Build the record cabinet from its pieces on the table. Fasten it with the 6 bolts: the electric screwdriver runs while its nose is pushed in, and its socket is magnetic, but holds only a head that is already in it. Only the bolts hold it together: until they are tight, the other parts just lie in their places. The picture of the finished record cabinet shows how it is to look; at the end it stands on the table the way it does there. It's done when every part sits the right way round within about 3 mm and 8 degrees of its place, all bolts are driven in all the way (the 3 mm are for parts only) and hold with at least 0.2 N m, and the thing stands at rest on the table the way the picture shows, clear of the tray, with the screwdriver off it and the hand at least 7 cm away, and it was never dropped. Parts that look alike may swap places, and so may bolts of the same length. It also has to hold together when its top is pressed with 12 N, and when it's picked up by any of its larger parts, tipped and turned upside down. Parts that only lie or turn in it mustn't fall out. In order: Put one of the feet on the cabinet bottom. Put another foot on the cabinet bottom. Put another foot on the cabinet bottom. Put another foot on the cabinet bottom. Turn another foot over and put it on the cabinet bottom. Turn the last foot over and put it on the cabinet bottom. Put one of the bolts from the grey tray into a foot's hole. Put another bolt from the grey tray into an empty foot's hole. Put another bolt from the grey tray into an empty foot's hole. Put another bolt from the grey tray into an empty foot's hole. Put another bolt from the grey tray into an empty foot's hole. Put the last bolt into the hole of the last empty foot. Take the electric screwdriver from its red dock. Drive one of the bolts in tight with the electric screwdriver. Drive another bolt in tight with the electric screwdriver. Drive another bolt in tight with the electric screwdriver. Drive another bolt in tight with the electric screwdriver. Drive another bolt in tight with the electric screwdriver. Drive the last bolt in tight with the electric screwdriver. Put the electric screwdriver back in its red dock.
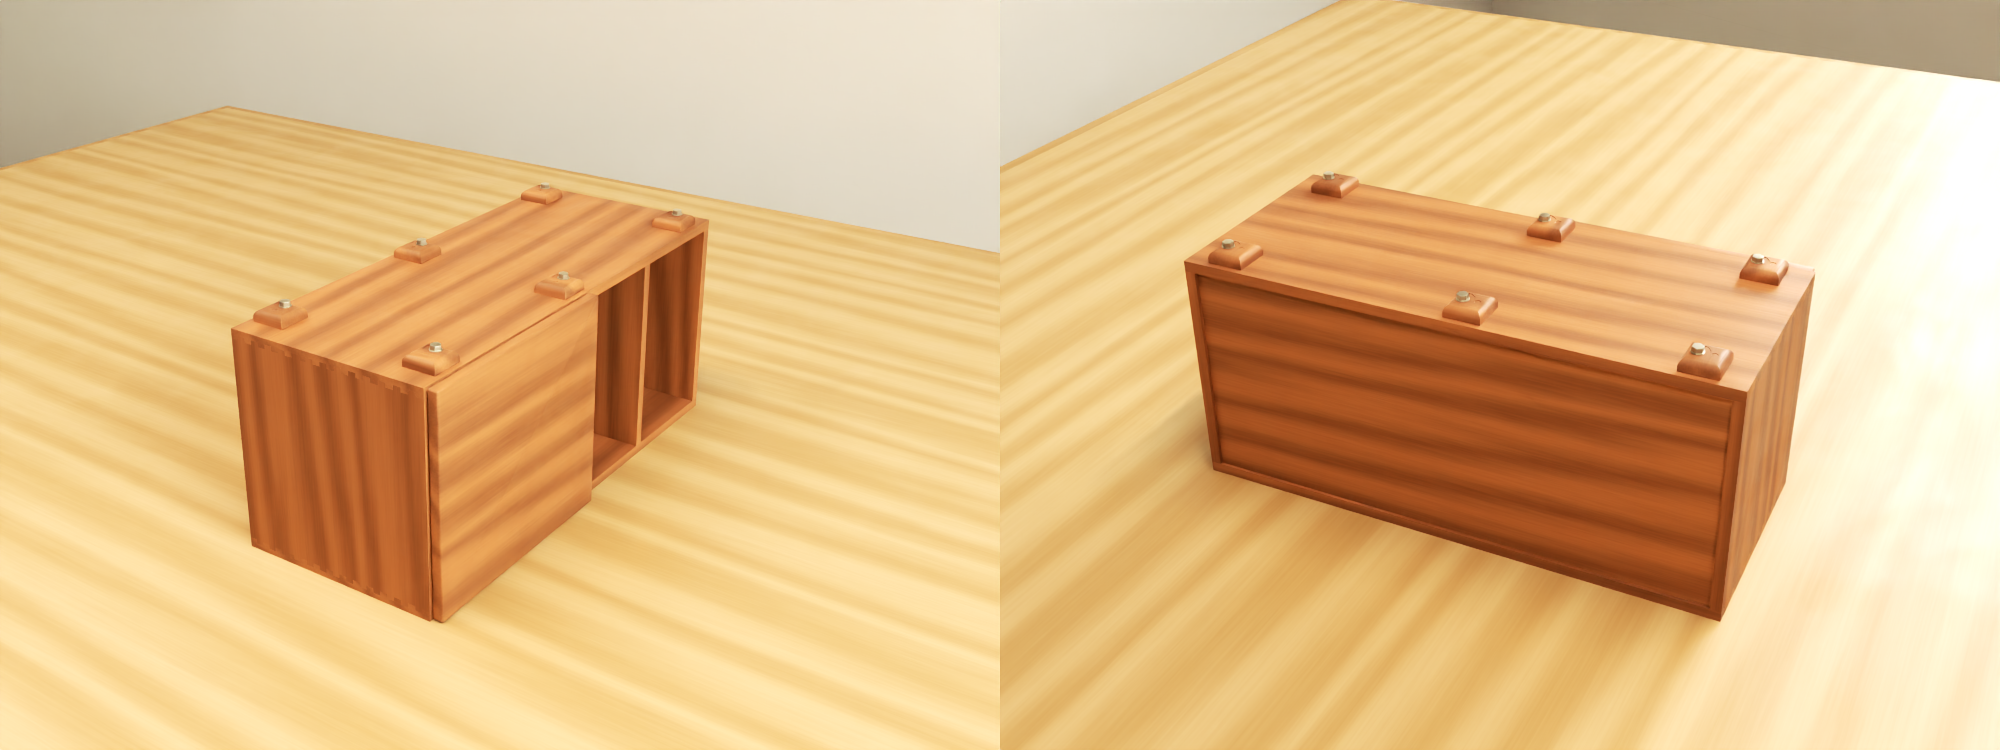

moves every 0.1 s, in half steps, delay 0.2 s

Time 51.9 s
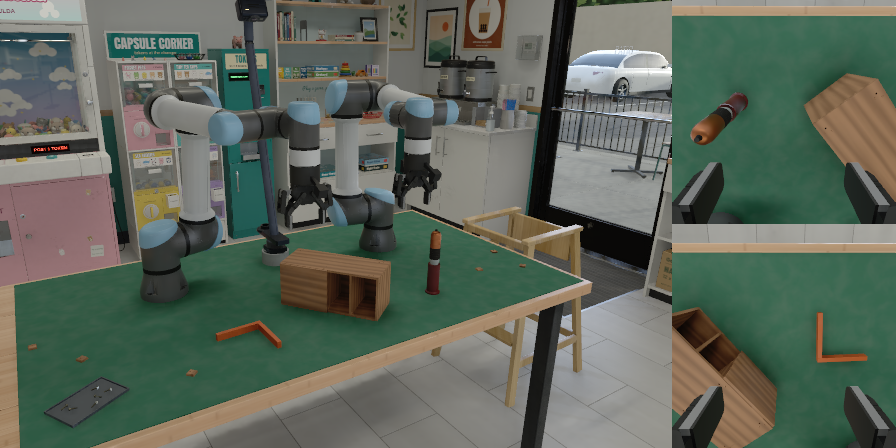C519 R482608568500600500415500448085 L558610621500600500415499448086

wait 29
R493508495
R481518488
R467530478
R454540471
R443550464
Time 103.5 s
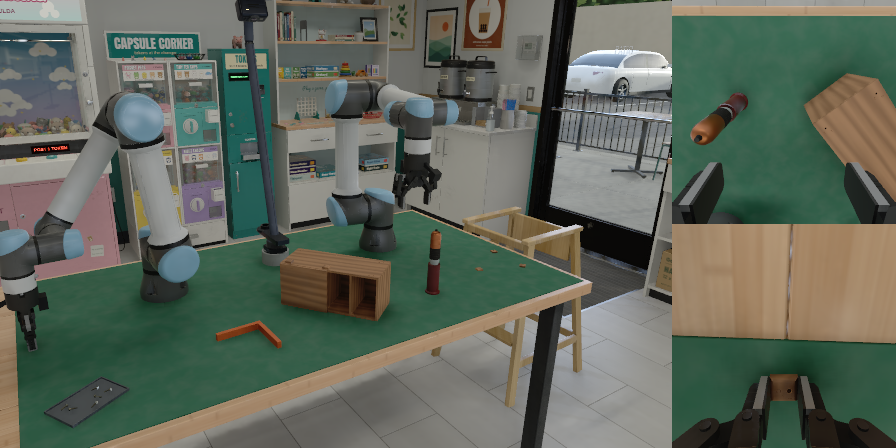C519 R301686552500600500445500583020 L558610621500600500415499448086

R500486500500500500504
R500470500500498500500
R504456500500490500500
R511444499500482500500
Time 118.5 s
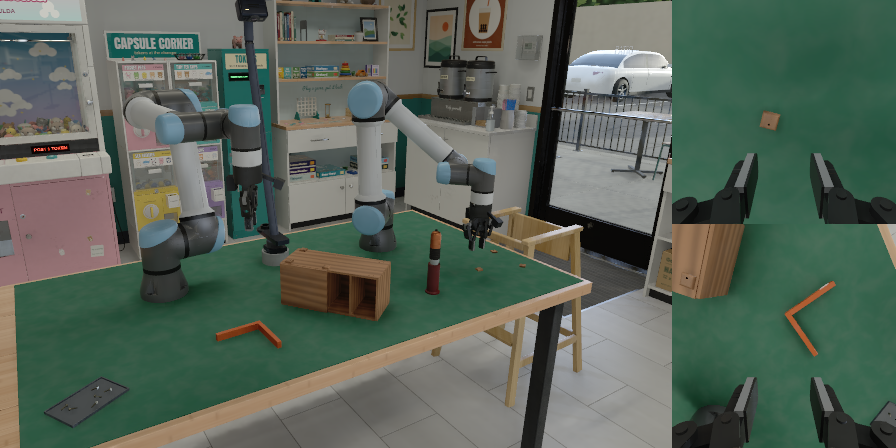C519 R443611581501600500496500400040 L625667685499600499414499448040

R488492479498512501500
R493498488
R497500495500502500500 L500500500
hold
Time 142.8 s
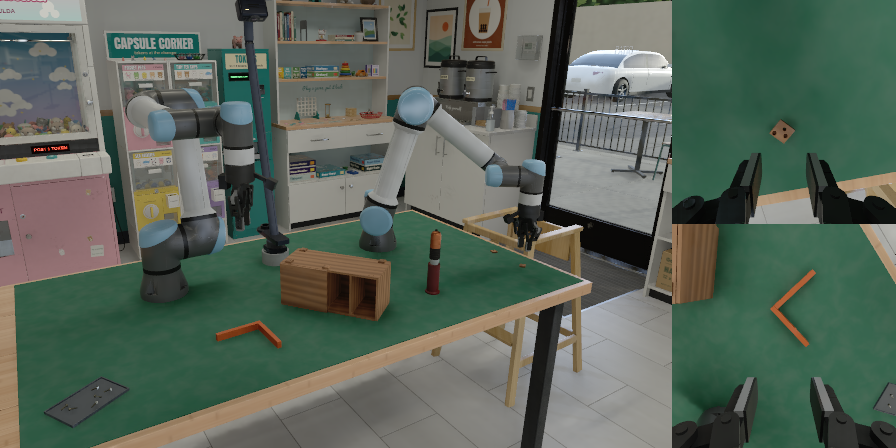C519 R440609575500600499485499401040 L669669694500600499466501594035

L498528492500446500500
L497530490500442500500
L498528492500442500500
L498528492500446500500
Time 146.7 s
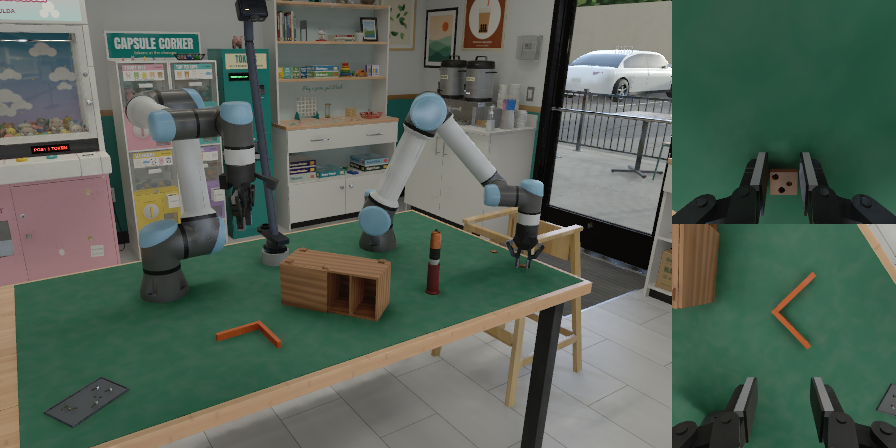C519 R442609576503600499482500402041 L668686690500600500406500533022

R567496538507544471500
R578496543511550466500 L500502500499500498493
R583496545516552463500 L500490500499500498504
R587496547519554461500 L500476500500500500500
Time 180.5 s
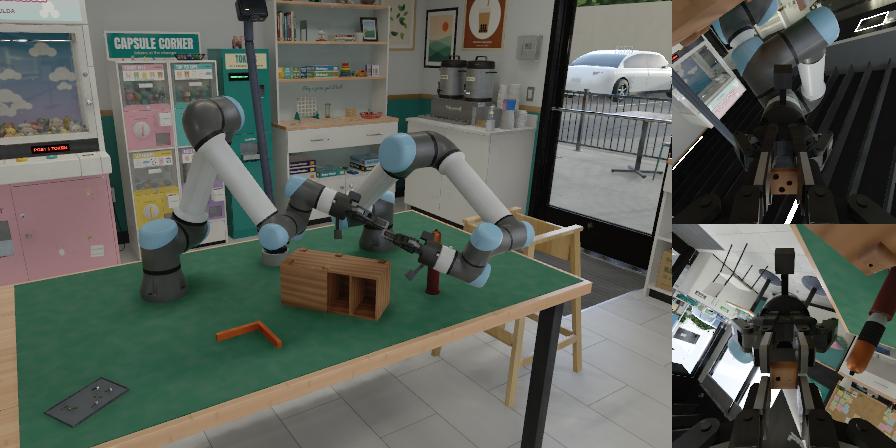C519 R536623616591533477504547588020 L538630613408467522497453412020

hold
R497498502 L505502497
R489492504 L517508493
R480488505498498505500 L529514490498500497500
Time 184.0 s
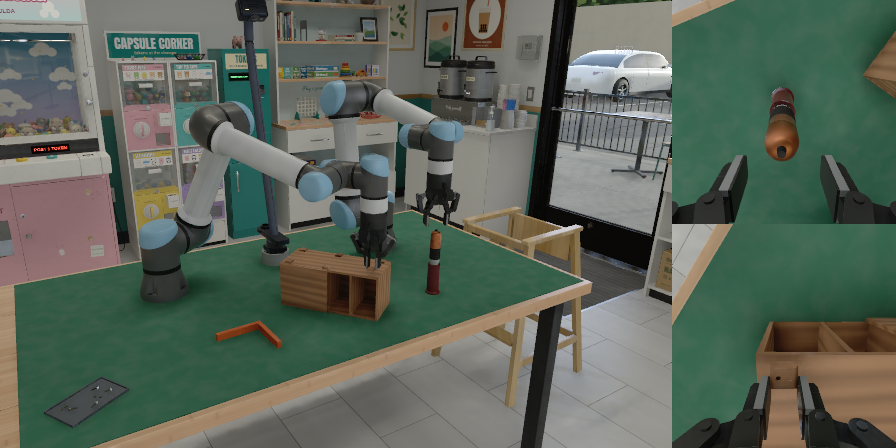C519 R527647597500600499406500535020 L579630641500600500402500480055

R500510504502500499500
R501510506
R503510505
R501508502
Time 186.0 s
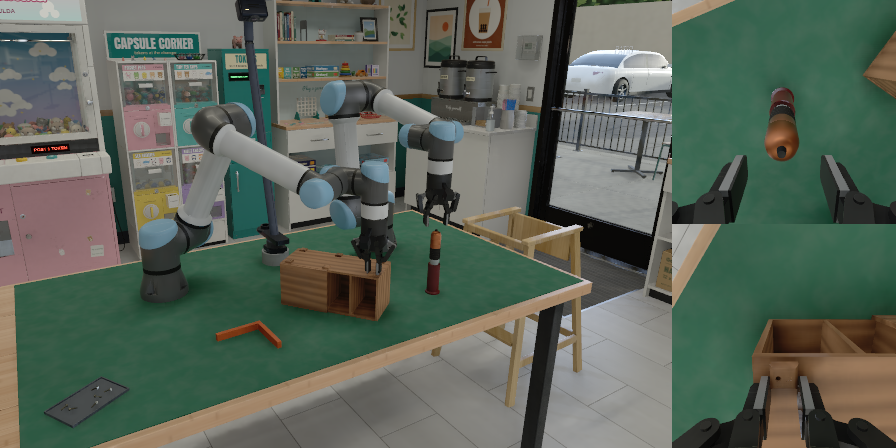C519 R528651598501600500406501535020 L579630641500600500402500480055

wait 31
R500500500500500500514
R500500500500500500512
hold
hold
R500494500
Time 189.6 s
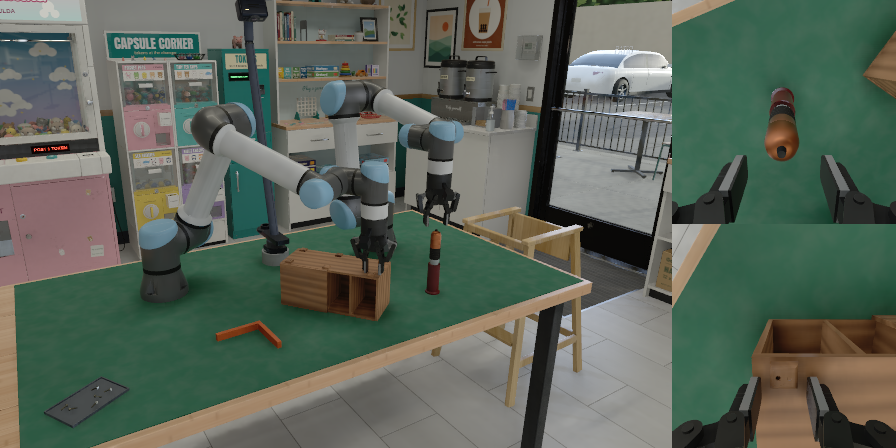C519 R528651598501600500406501535032 L579630641500600500402500480055

R500480500
R493468495
R478460485
R454464471
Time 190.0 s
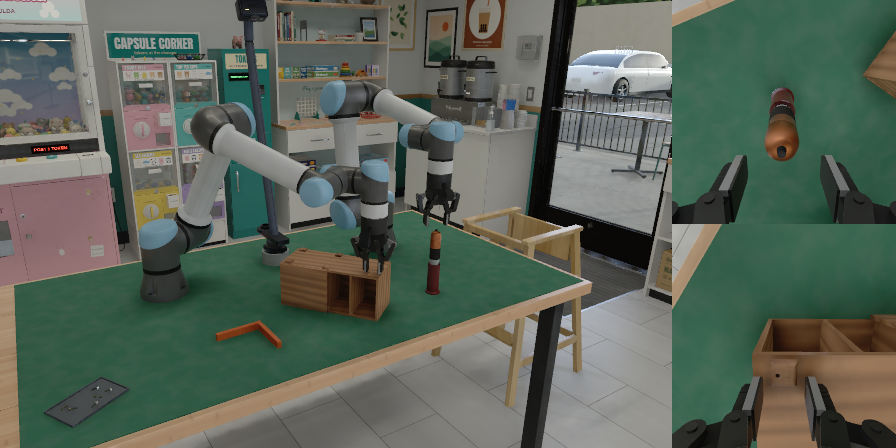C519 R528650598501600500406500535032 L579630641500600500402500480055

R431478456
R417494446
R413500444
R411500445
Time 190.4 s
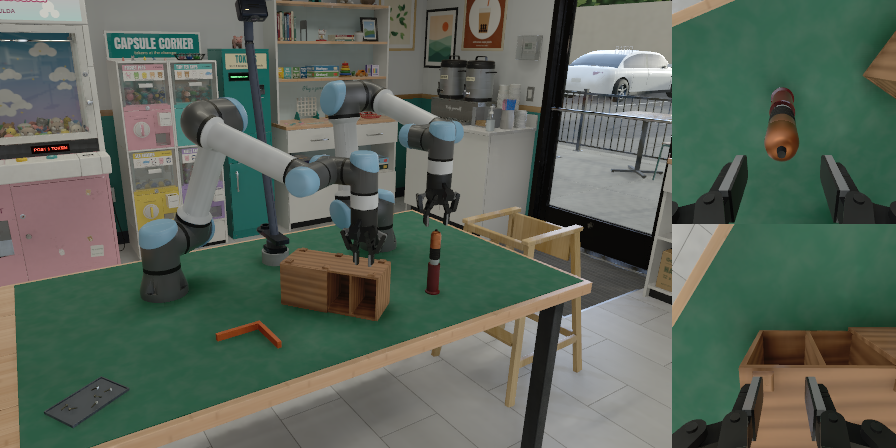C519 R518643592501600500406501535032 L579630641500600499402500480055

R411502445
R411504445
R411506445
R412506446499500503540
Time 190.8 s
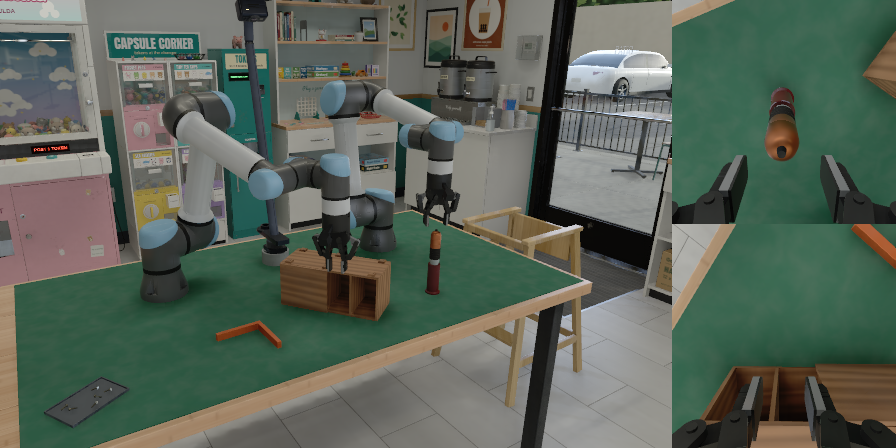C519 R499643580501600500406501535032 L579630641500600499402499480055

R411508445499500503540
R411510445499500503540
R411510445499500503521
R410510443
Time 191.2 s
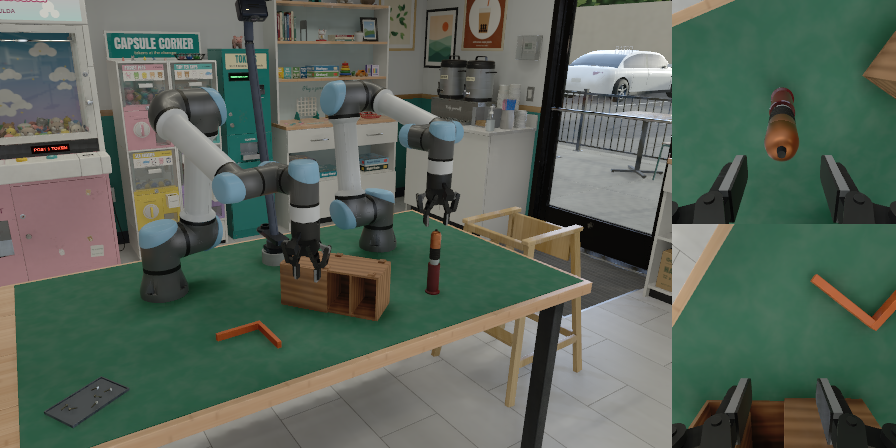C519 R479644568501600500406501535065 L579630641500600499402499480055

R411510440
R412512442
R413512444
R411510445
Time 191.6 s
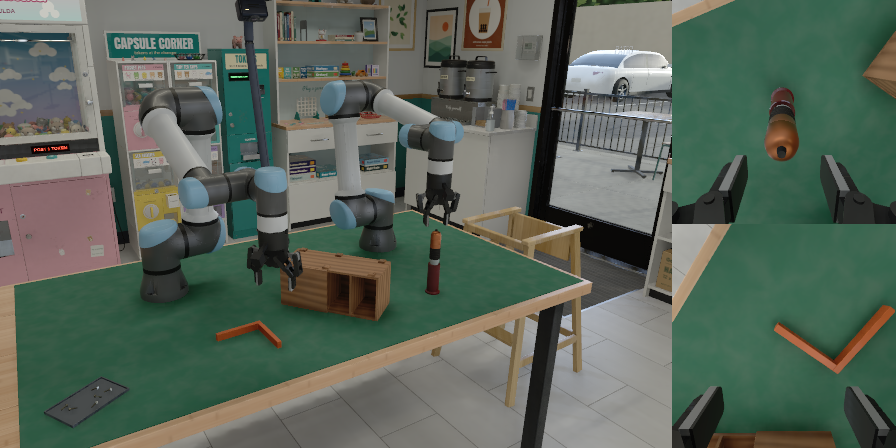C519 R460647556500600500406500535085 L579630641500600499402499480055

R410510443
R410510443
R411510445
R408512444
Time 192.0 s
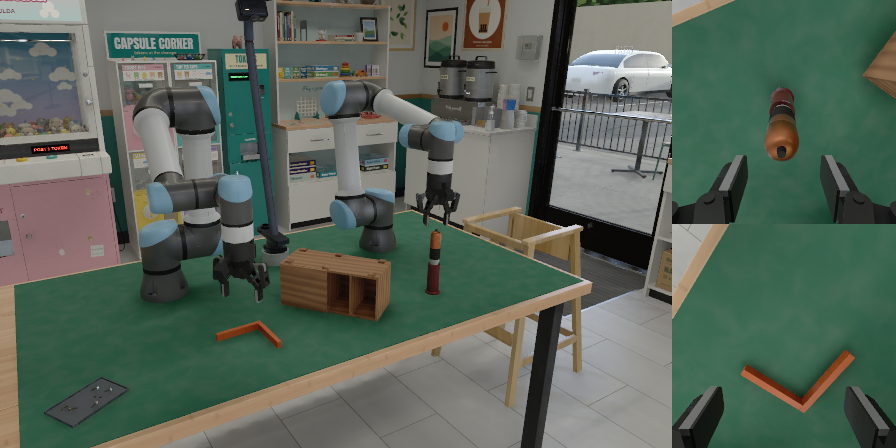C519 R441649544500600500406500535085 L579630641500600499402499480055

R410512443
R410512443498500501500
R410512443
R411514445
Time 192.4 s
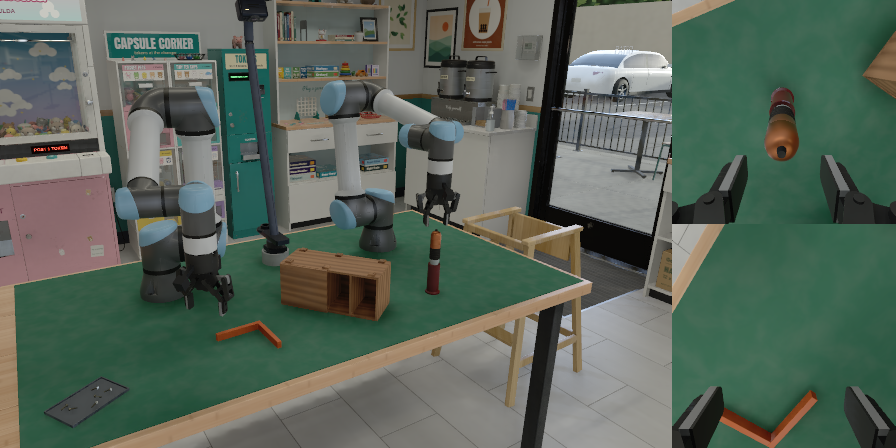C519 R421652532500600501406500535085 L579630641500600499402499480055

R413514444
R414514445
R414514445
R412516442
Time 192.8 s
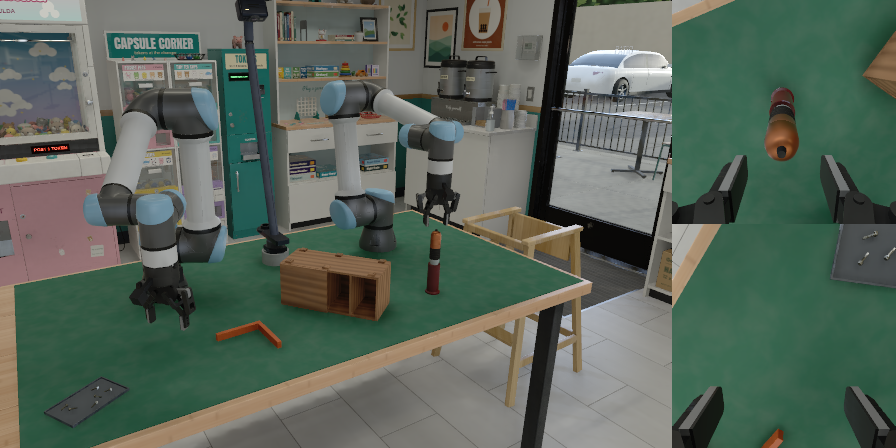C519 R401654520500600500406500535085 L579630641500600499402499480055

R412512442
R414512445
R420510449
R429512455
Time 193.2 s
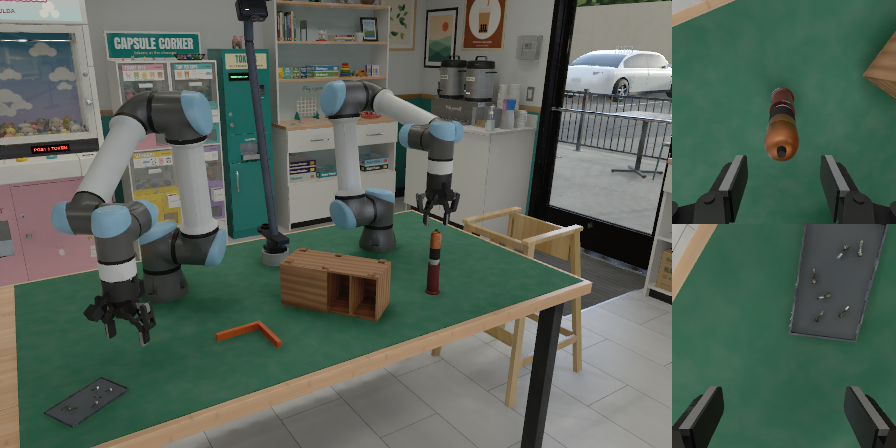C519 R382657508500600500406500535085 L579630641500600499402500480055

R439510461
R454508468
R466506476
R478504485
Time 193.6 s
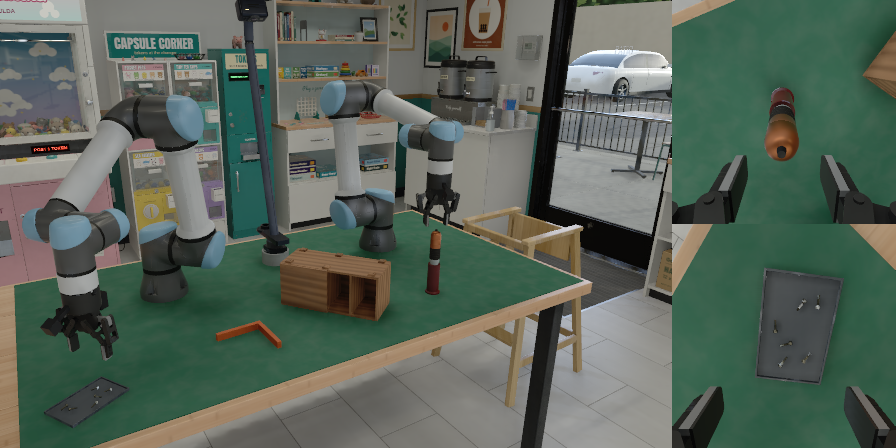C519 R367660498500600500406500535085 L579630641500600499402500480055

hold
R497500499
hold
hold
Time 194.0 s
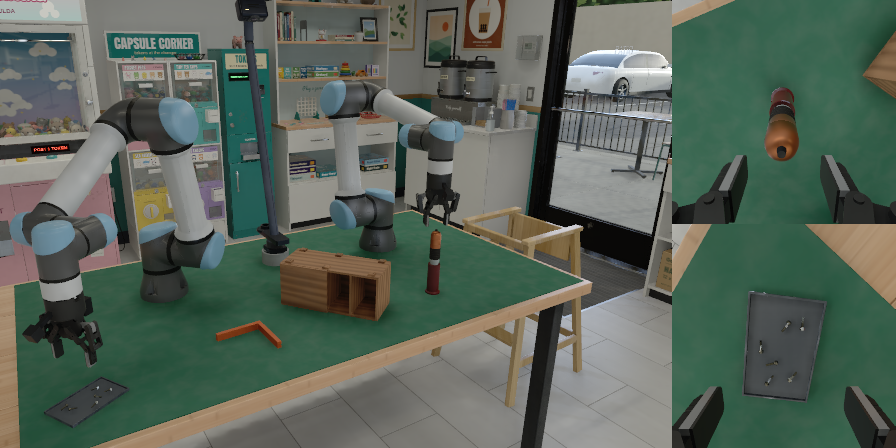C519 R361661494500600500406500535085 L579630641500600499402500480055

hold
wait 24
R500502500499504498500
R503504501501510493500
R505508504501518486500
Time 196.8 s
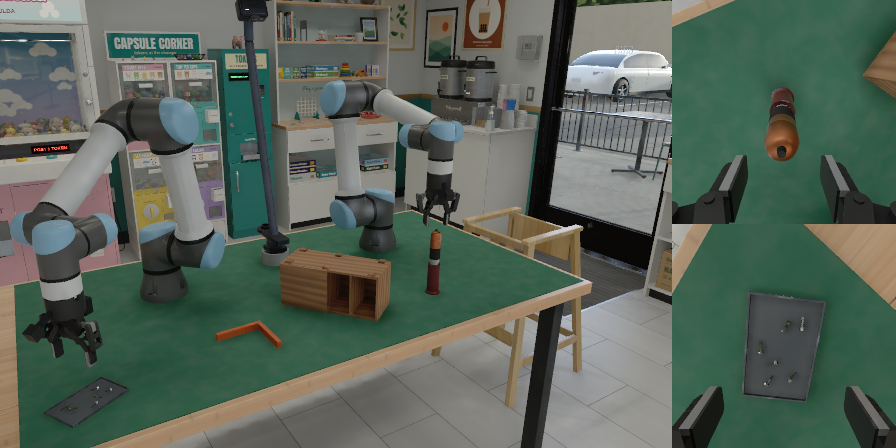C519 R361661494500600500406500535085 L579630641500600500402500480055

R504514507503528480500
R504520507504536475460
R507524508506544467460
R508524509510548465460
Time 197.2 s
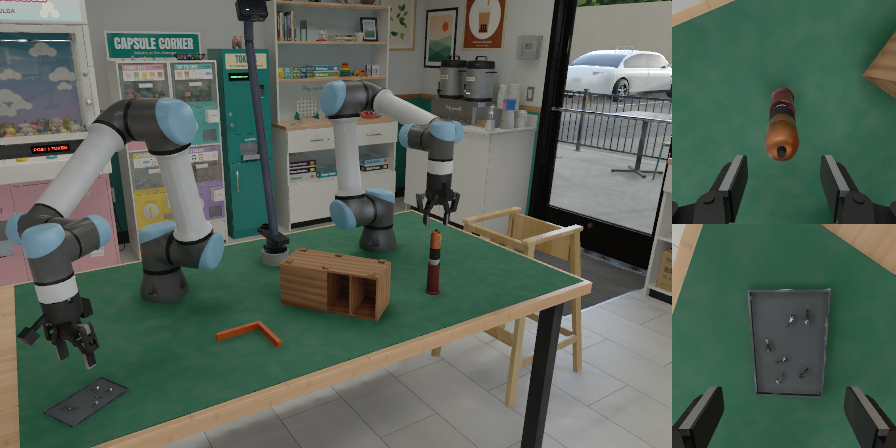C519 R362663495511599500414509550085 L579630641500600499402500480055

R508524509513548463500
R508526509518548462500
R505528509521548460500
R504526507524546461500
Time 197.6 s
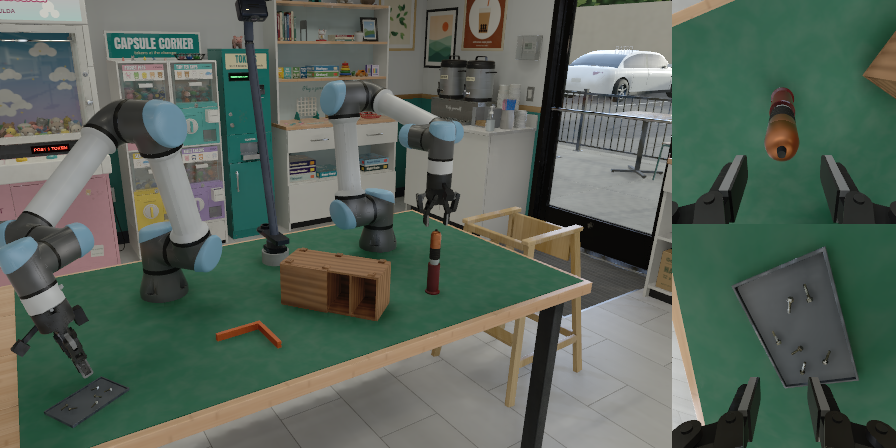C519 R364668497536593500442523578036 L579630641500600499402500480055

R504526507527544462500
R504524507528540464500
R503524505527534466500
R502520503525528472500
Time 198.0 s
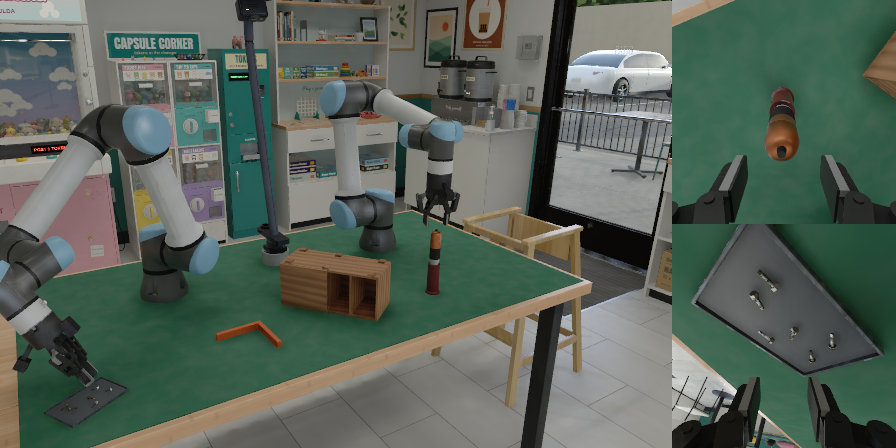C519 R365674499561580499478518596036 L579630641500600499402500480055

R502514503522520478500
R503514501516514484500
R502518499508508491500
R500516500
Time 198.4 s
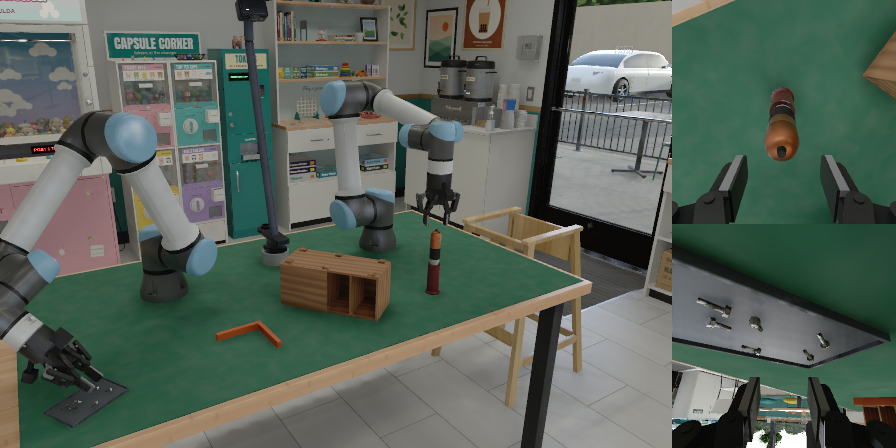C519 R366678500574567499499502600036 L579630641500600499402500480055

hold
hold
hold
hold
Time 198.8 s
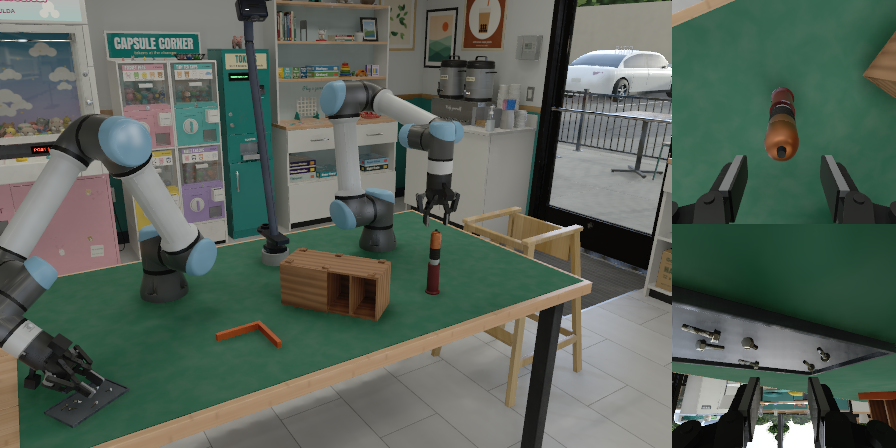C519 R366680500576565499501500600036 L579630641500600500402500480055

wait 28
R500494500
R500484500499500503500
R497474499494494513500
R496472498488488528540
R495470496483480539540
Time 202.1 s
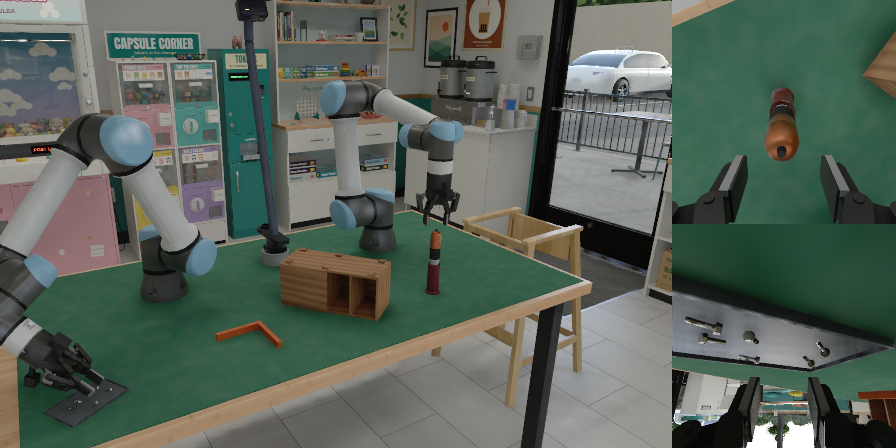C519 R366679500576565499501501600036 L579630641500600500402500480055

R493468495482474549540
R491464492482472554523
R491462489486470556500
R491464489489470554500
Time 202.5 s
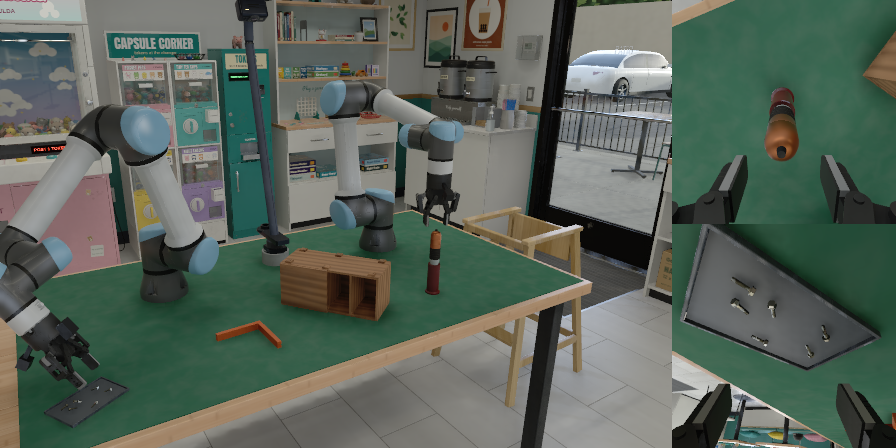C519 R364673499556583500486510598077 L579630641500600500402500480055

R490466490491472549500
R491472492493474541500
R493478492496478534500
R495484496500484528500
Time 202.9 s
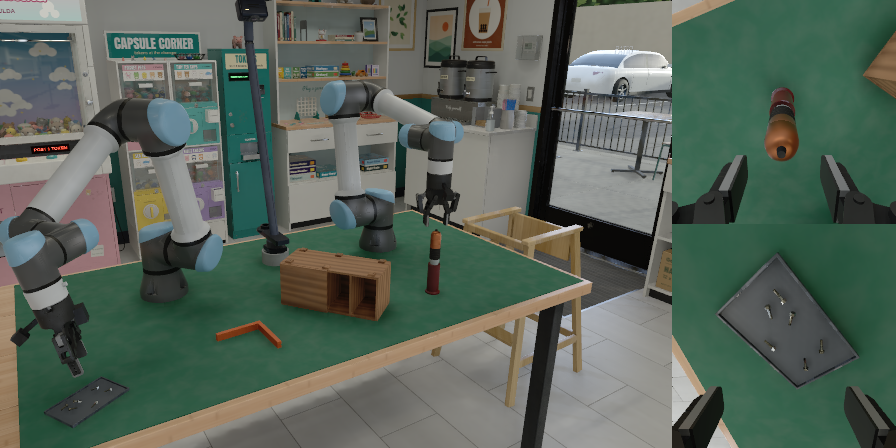C519 R362665497522598500461509592085 L579630641500600500402500480055

R496488498502490520500
R498494497501494511500
hold
hold
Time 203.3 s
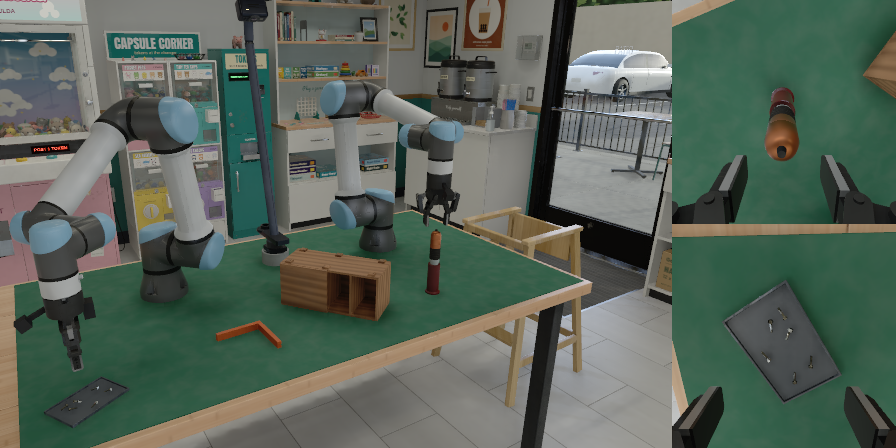C519 R361661496502600500449501586085 L579630641500600500402500480055

R501500502
hold
hold
hold
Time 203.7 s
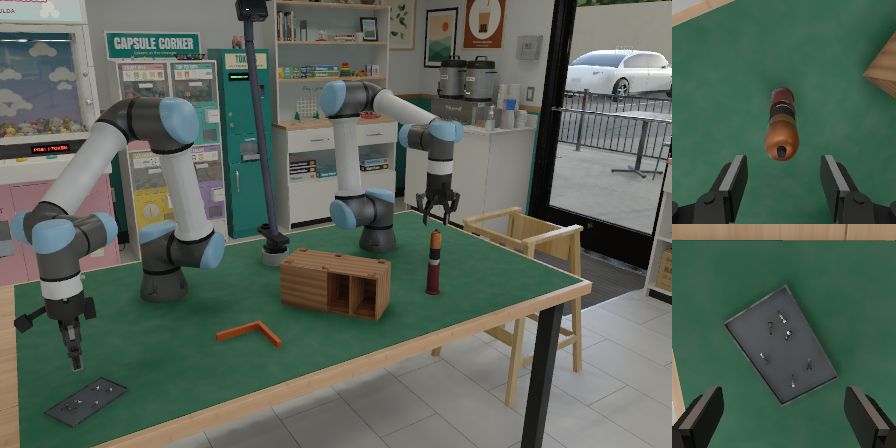C519 R361660495500600500448500585085 L579630641500600500402500480055

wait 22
R500500500499500498500
R497506499501504493500
R495512498501508486500
R493520499504512475500
R491524500506516467460
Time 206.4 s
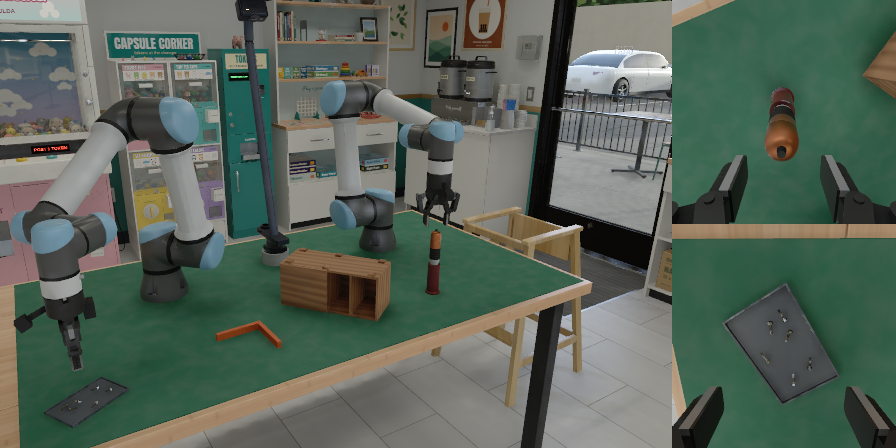C519 R361661495502600500449501586085 L579630641500600500402500480055

R490532499509522456460
R488536500513526449460
R487538501517526444485
R487536498518524446500
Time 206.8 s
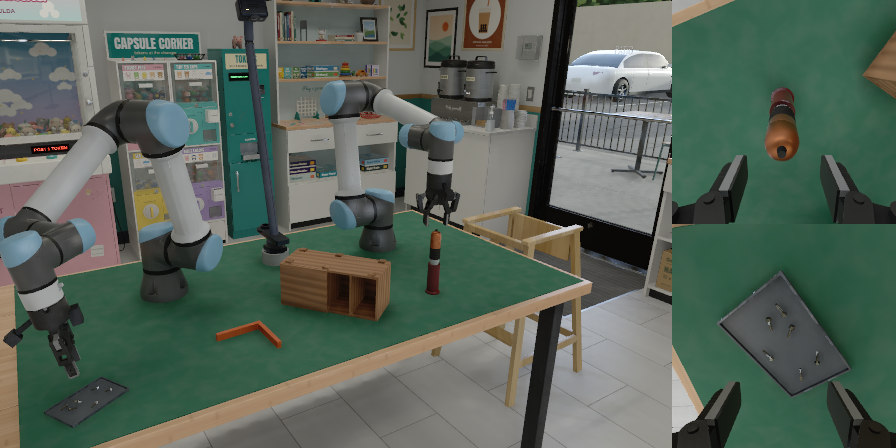C519 R359666495525597503461507592050 L579630641500600499402500480055

R490536499518520451500
R495530498517518458500
R496524498515514466500
R497520499512510472500
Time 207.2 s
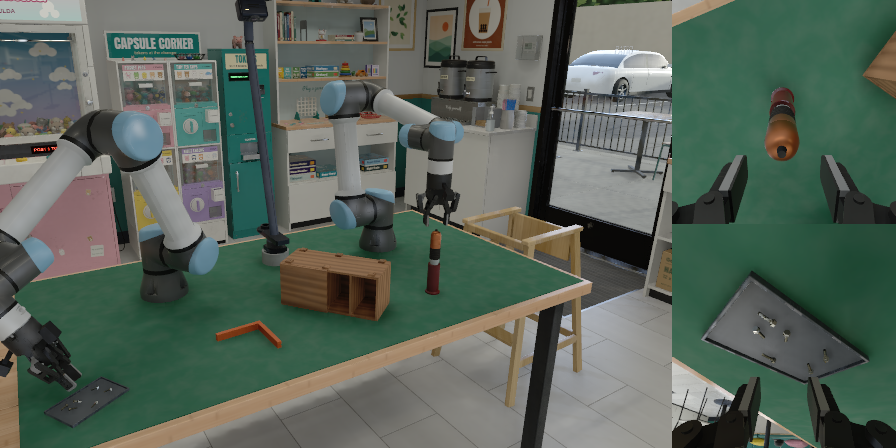C519 R357674495560579507480506598036 L579630641500600499402499480055

R497520499506506483500
R500518500502502492500
R500510500
hold
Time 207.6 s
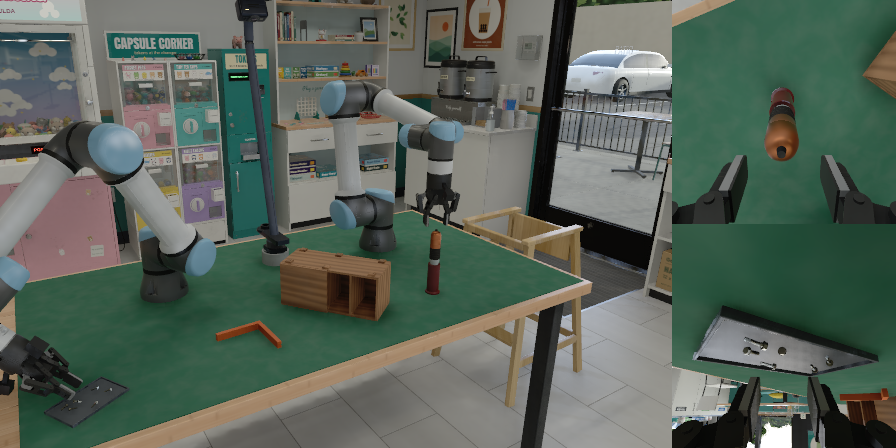C519 R356679495575565508489501599036 L579630641500600499402500480055

hold
hold
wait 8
R500502500500498500477
R500504500500496500500
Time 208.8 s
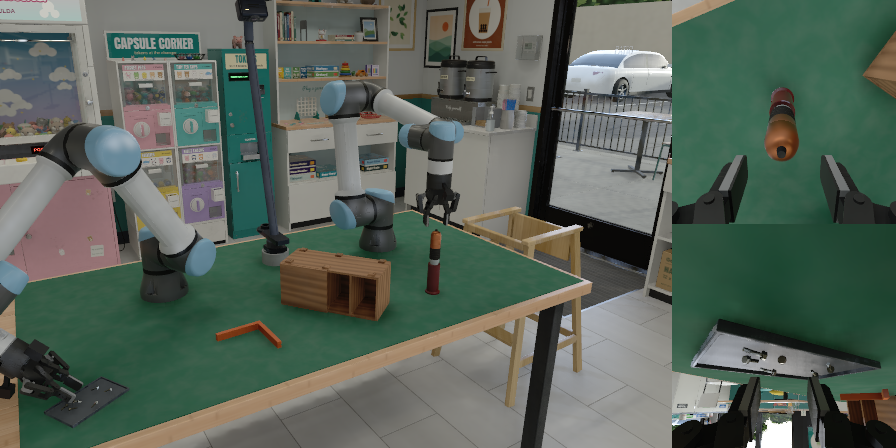C519 R356680495576564508489501599036 L579630641500600500402500480055

R499508498500494500500
R499510498501494502500
R499510498503494501500
R500506500500496500500
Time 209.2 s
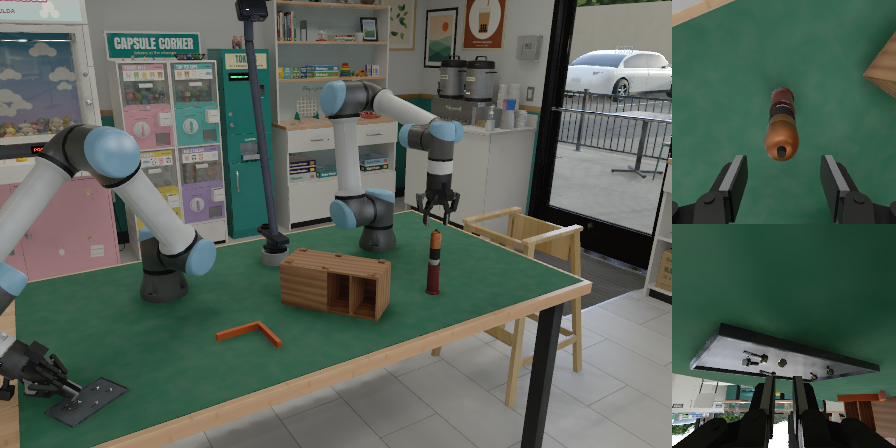C519 R356681495576564510486501599013 L579630641500600500402500480055

R500506500
R500504500
R500504500
R500504500
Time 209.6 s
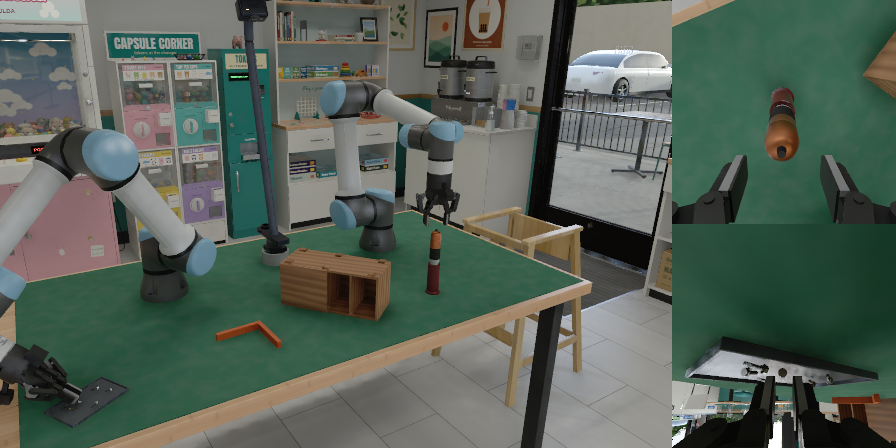C519 R356683495575565512483500599013 L579630641500600500402500480055

R499504498
R500504500
R500500500
hold
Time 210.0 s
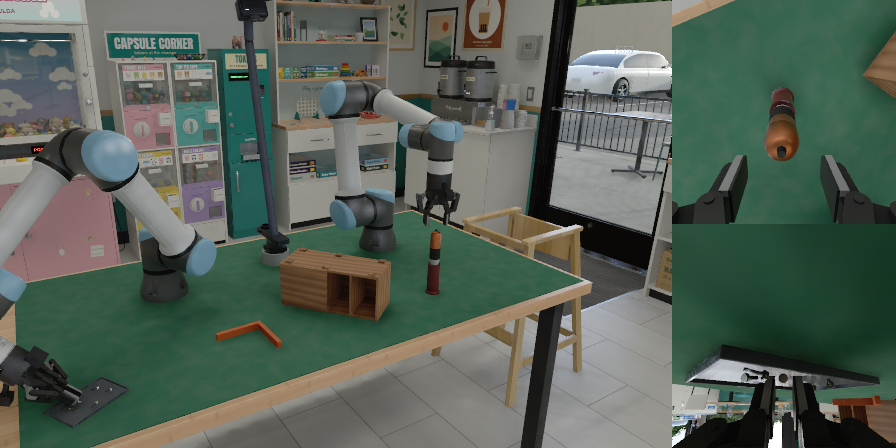C519 R356684495575565512484500599013 L579630641500600500402500480055

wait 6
R500500500500500500497
hold
hold
hold
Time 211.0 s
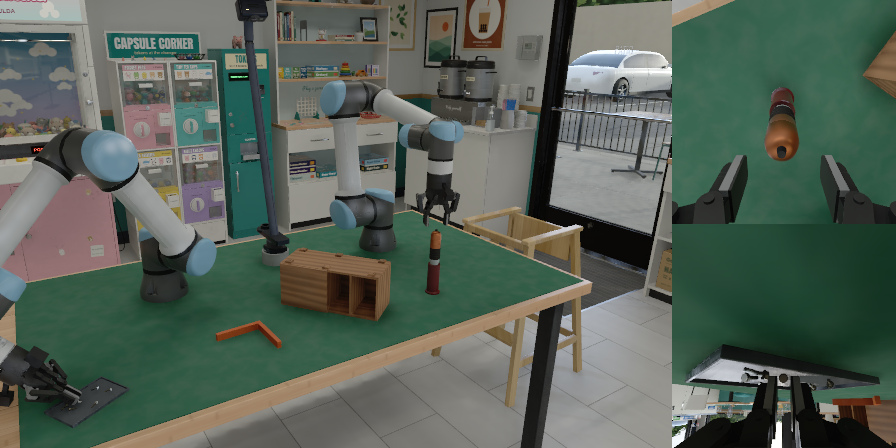C519 R356684495575565512484500599010 L579630641500600500402500480055

R500500500500500500496
hold
R500500500500500500497
hold
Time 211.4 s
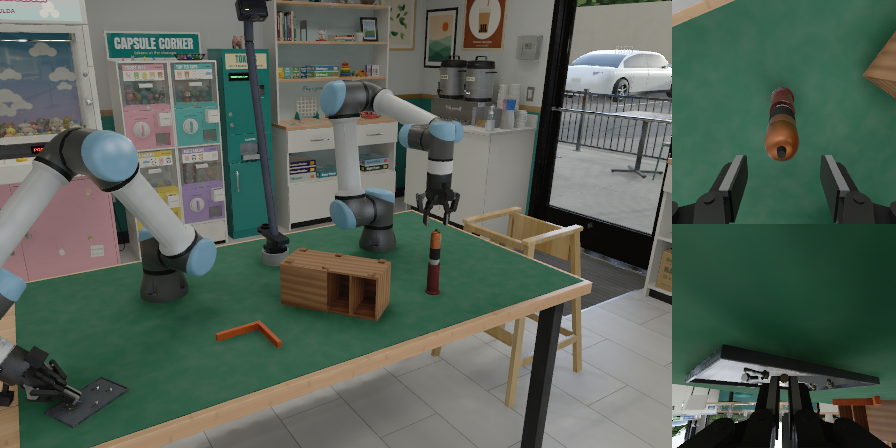C519 R356684495575565512484500599006 L579630641500600500402500480055

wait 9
R500494500
R500482500
R506468506499500503500
R515456519497498506500
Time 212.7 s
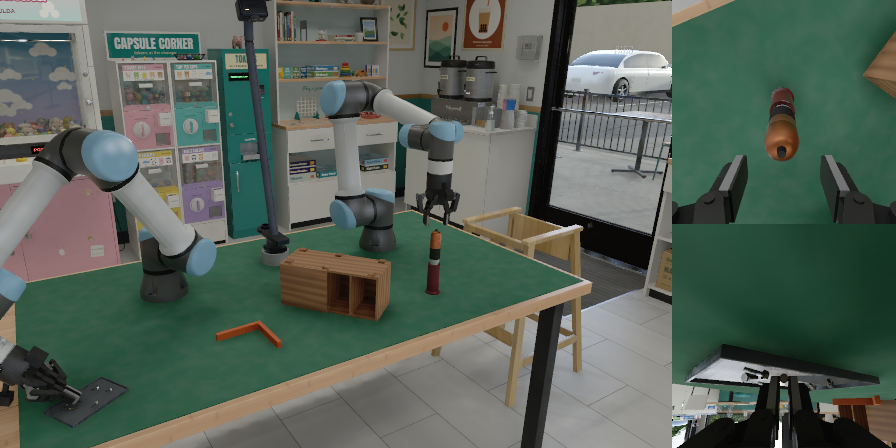C519 R356684495575565512484500599006 L579630641500600500402500480055

R531452535494498513500
R548458553492498518500
R561462567491496521500
R566466571490496522500
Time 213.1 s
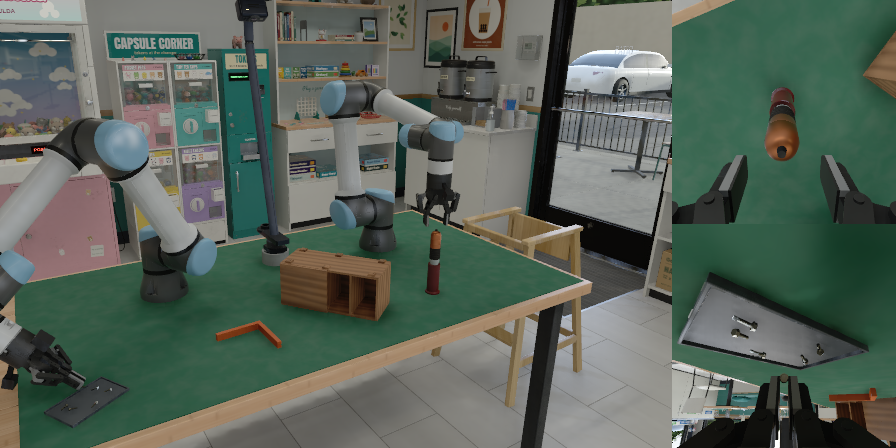C519 R360675499572569511483502598006 L579630641500600500402500480055

R564472572490496522500
R567472573490496522500
R564472572491494524500
R564472572491494524500
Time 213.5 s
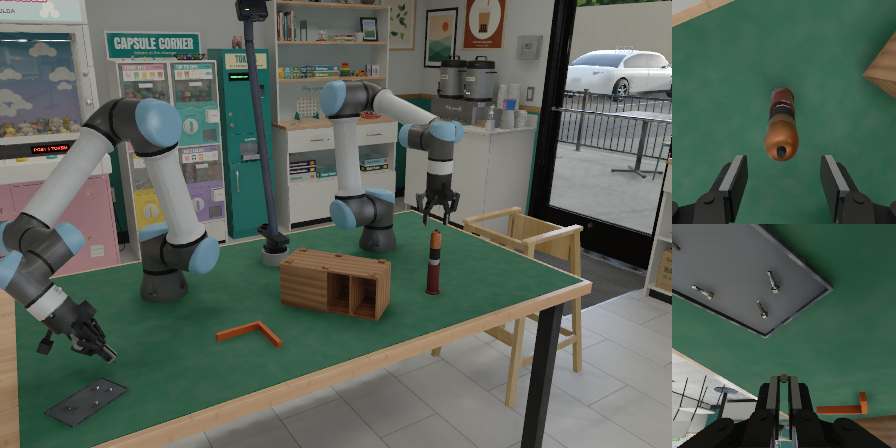C519 R373668514560580507480507598006 L579630641500600500402500480055

R568474574492496523500
R568476574492496523500
R568476574491494524500
R566476575491494521500
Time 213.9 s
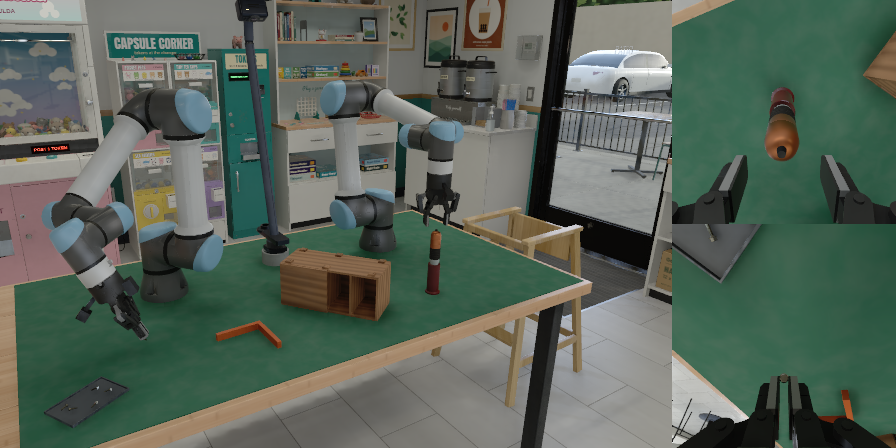C519 R387662529545589503475510596006 L579630641500600500402500480055

R566476575491494521500
R567478573492494523500
R569478573492494523500
R567478573494494522500
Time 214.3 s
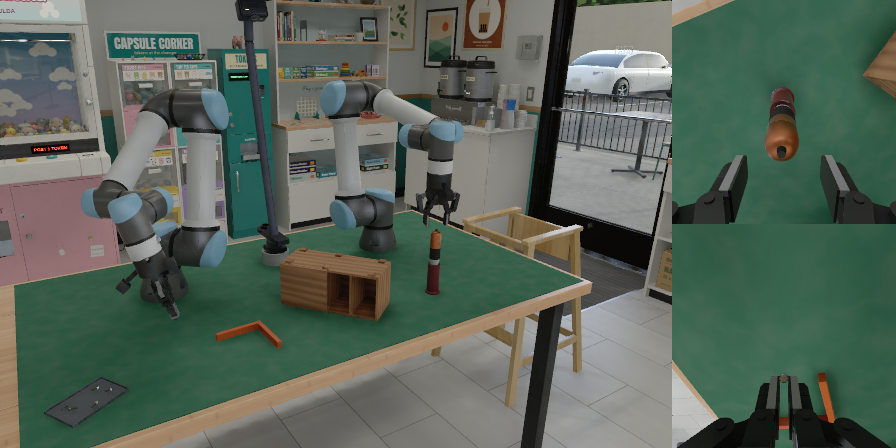C519 R402657546529596497470512595006 L579630641500600500402500480055

R568476574494494522500
R567478573494494522500
R567480573494494522500
R568480574495494524500
